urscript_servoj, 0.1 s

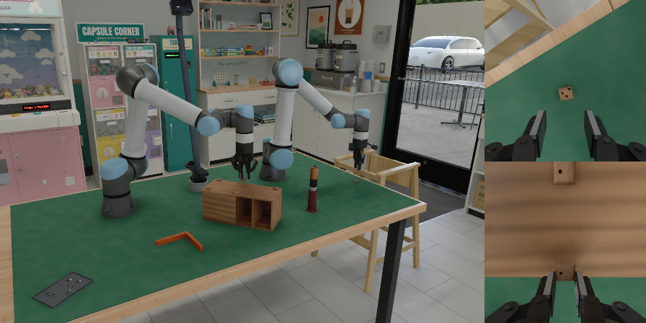R joints 44 12 101 113 90 96, 362 57 183, 0 0 -100, -79 -62 0, 20. L joints -68 4 126 130 90 -8, 346 770 96, 1 0 -100, 87 -50 0, 40. Camera 1676 -737 758, -81 48 -32, 51 86 0
servoj([0.7670, 0.2096, 1.7708, 1.9808, 1.5706, 1.6746]) # right
rq_move(195) # right
servoj([-1.1853, 0.0646, 2.2012, 2.2669, 1.5718, -0.1401]) # left
rq_move(135) # left

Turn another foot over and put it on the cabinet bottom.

servoj([0.7697, 0.2136, 1.7727, 1.9868, 1.5707, 1.6773]) # right
rq_move(212) # right
